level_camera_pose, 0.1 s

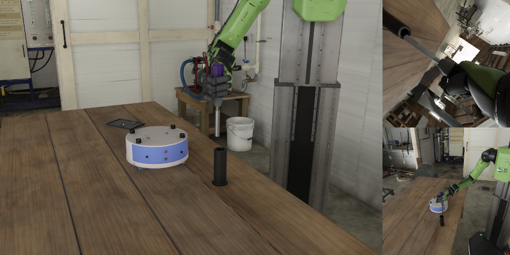R 25 224 1011, -74 12 -66, 67 17 -72, 0, tips 35 65 102, 20 39 67, 6 38 67, -9 33 63. Base. Camera 508, 0 31 95, 100 1 0
R506556503426512434567517428000t500500500i500500500m500500500r500500500 B500500500

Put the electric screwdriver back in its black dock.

R513558503426513434568517428000t499502499i501505489m500508489r499509486
